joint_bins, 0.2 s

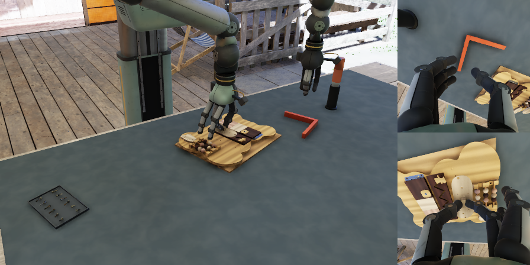R joints 96 5 -116 87 -65 8 -108, 507 8 94, -1 -1 -100, 19 -98 0, 3, tips 0 -11 144, 23 77 145, 0 9 146, -23 77 145. L joints 88 63 -98 101 -81 -3 -108, 494 385 134, 0 0 -100, 56 -83 0, 28, tips 0 24 145, 23 -22 147, 0 -22 147, -23 -22 146. Torso joints 746. Base. Camera 1340 -570 644, -75 44 -50, 51 86 0

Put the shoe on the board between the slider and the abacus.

124 118 123 112 133 132 106 1 128 128 128 128 128 128 128 128 128 128 128 128 128 128 128 128 128 128 128 57 128 128 128 128 128 128 128 128 128 128 128 128 128 128 128 128
